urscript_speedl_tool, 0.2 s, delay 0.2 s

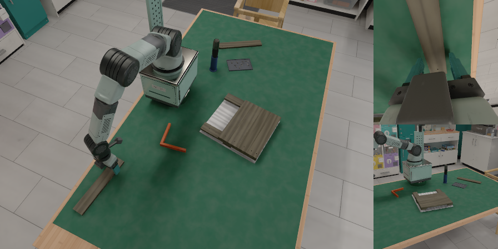R -348 1079 493, 0 100 0, -87 0 50, 66. Camera 1108, 0 83 56, 100 0 0

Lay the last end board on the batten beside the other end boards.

speedl(in_tool([0.000, 0.001, 0.007, 0.00, 0.00, 0.00]), a=5)
rq_move(77)
